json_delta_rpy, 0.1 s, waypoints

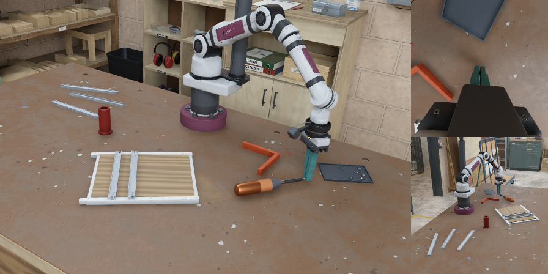R 168 461 28, 1 -1 -100, 60 80 0, 2. Camera 1260 739 690, -77 -44 -46, -52 85 6

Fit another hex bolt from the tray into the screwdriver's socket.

{"arm": {"position": {"x": 2.6, "y": -1.8, "z": -1.0}, "rotation": {"roll": -0.1, "pitch": -0.3, "yaw": -0.3}, "grip": 0.00}}
